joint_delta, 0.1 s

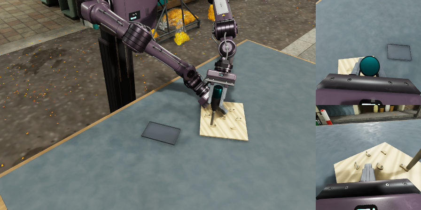R joints 82 -1 -132 71 -16 -52 -37, 643 62 22, 87 14 -47, 15 -99 0, 0. L joints 96 12 -111 64 -39 17 -91, 658 -56 153, 26 -51 -82, -89 -45 0, 35. Torso joints 688. Base. Camera 1070 -746 772, -57 52 -64, 68 73 -1

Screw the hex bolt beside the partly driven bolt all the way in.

R494499501493495512499500 L495501498499505498497465 B500500500
